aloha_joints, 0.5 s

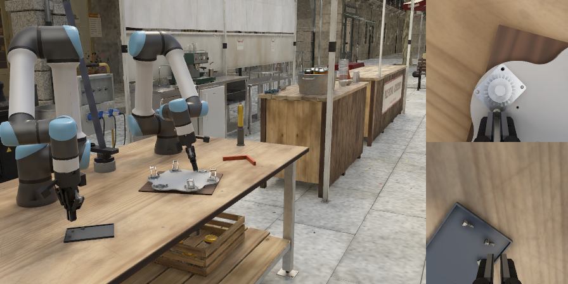R joints -43 -3 137 129 90 56, 398 -554 65, -7 6 -100, -98 16 8, 7. L joints 29 12 128 147 102 63, 424 120 51, 19 13 -97, 57 -82 0, 6. Camera 1423 -1412 576, -49 84 -23, 86 50 -2
[0.510, 0.217, 2.242, 2.565, 1.780, 1.104, 0.07, -0.752, -0.046, 2.394, 2.260, 1.572, 0.981, 0.08]

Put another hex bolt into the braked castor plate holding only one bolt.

[0.510, 0.217, 2.241, 2.565, 1.780, 1.104, 0.00, -0.747, -0.053, 2.397, 2.261, 1.583, 1.858, 0.10]
